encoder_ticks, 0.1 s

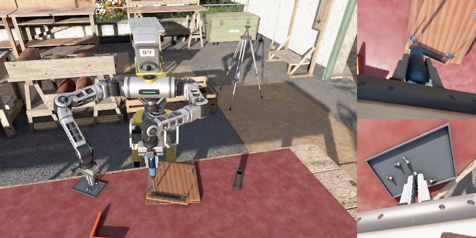R joints 93 48 -123 89 -87 59 70, 465 -286 15, 0 0 -100, -49 -87 0, 7. L joints 96 13 -93 69 -84 91 -123, 520 46 193, -1 1 -100, -3 100 1, 32. Torso joints 374. Base. Camera 1407 168 1005, -85 0 -53, 0 100 0
3111,2590,646,3066,1060,2725,2839,7,3138,2197,993,2832,1089,3079,651,32,374,0,0,2048

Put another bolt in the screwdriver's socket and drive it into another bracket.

3109,2590,646,3063,1060,2724,2843,0,3137,2200,993,2837,1089,3078,652,22,374,0,0,2048
